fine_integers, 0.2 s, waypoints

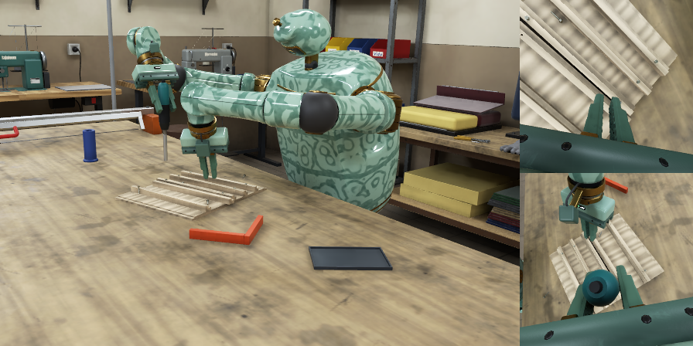R 576 -123 227, 0 60 -80, 100 -1 0, 29. L 534 34 76, -27 -21 -94, -76 64 7, 10. Base. Camera 1206 1175 439, -57 -78 -26, -81 58 2
57619,-12285,22686,-18560,-18406,-6187,2939,53370,3368,7571,11993,-25310,1107,1011,0,0,0

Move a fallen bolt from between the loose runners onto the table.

57707,-12276,22713,-18558,-18405,-6189,121,54257,4313,7250,14043,-27307,-837,1011,3,-12,1
